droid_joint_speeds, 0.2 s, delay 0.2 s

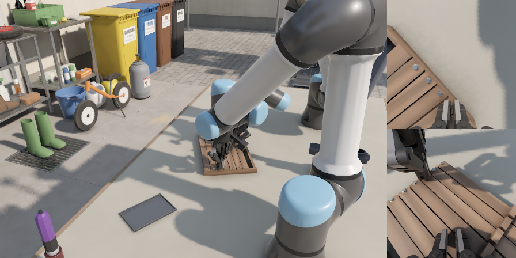R joints 27 20 143 193 65 -36, 362 0 812, 21 59 -78, 94 -34 0, 10. L joints 26 4 134 139 90 13, 355 130 813, 1 0 -100, 23 97 0, 5. Camera 72 1046 1454, 34 -82 -47, -93 -38 -2

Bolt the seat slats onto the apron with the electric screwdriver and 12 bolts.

[0.00, 0.00, 0.00, 0.00, 0.00, 0.00, 0.88, 0.00, 0.03, 0.00, 0.02, 0.00, -0.62, 1.00]
